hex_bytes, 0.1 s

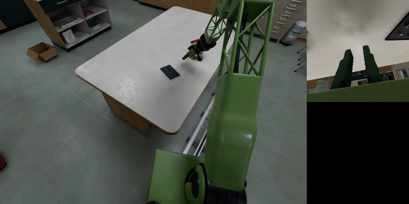R 253 665 914, -46 81 36, -61 0 -79, 23. Base. Head 10 55. Camera 724, 0 82 57, 100 0 0

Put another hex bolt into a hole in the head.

7F389B83A81D8B0864C63800800800800800
